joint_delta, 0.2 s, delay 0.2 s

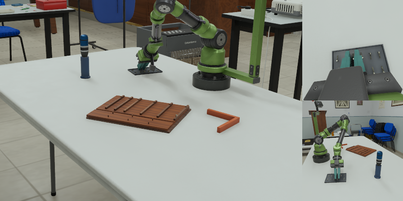R joints -3 54 -63 139 -18 -21 93, 128 -369 22, -12 -70 -71, -99 16 0, 12. Camera 1341 1396 598, -55 -76 -33, -81 58 2

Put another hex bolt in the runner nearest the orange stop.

R495493496500495508497488
